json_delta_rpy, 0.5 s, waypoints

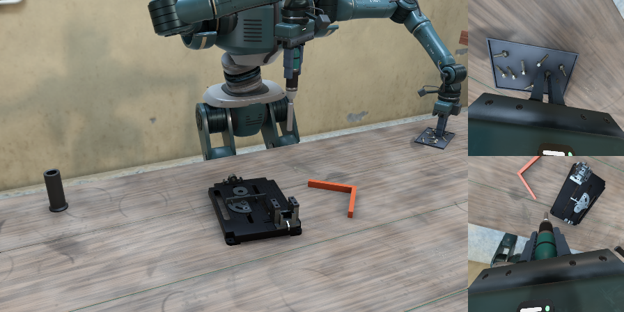R 413 -84 334, 0 0 -100, 50 -87 0, 30. L 315 575 16, 0 0 -100, -44 90 0, 10. Base. Camera 1364 -634 655, -82 34 -45, 38 92 0

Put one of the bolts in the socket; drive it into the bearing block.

{"right": {"position": {"x": -0.4, "y": 0.4, "z": 1.8}, "grip": 0.00}, "left": {"position": {"x": 0.0, "y": 0.0, "z": -6.0}, "rotation": {"roll": -0.1, "pitch": 0.0, "yaw": -0.1}, "grip": 0.02}, "base": {"forward": 0.0, "left": -0.4, "turn_left": 0.0}}
